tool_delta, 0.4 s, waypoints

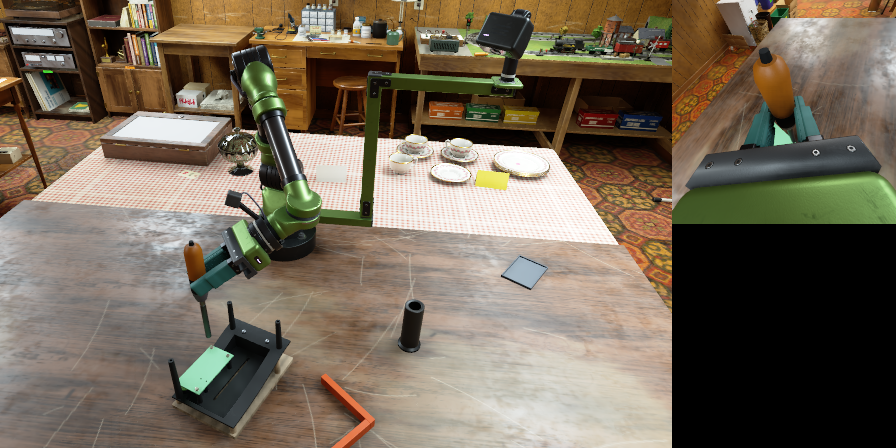R -225 531 627, -81 46 -36, -40 1 92, 30. Camera 1515, 1 55 84, 100 -2 0

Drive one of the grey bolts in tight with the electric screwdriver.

R496499501500500500470
